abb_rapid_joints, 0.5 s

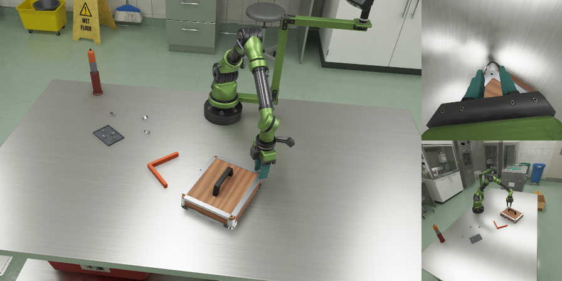R joints -27 34 -6 96 -12 60 69, 414 172 66, -1 -1 -100, 91 40 -1, 35. Camera 1494 81 1092, -76 -7 -64, -11 99 3
MoveAbsJ [-27.1,33.6,-6.1,95.9,-11.9,60.3,69.4], vmax, fine, tool0;
g_MoveTo 34.9;

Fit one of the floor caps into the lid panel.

MoveAbsJ [-27.7,32.6,-6.3,94.9,-12.9,63.1,69.1], vmax, fine, tool0;
g_MoveTo 35.0;
